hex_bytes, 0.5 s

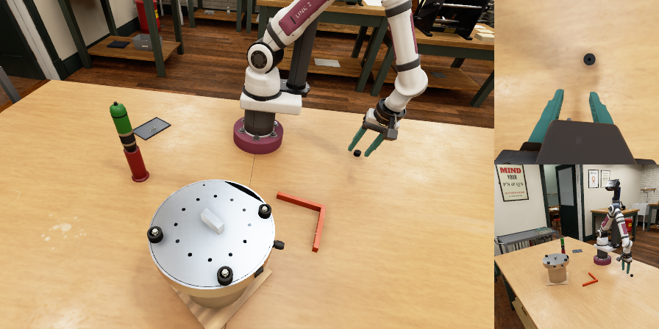R 364 485 591, -8 98 19, 94 13 -32, 39. Camera 552, 3 69 72, 100 -5 0

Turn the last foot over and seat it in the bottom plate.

A3A8639596EF9CF65F82A
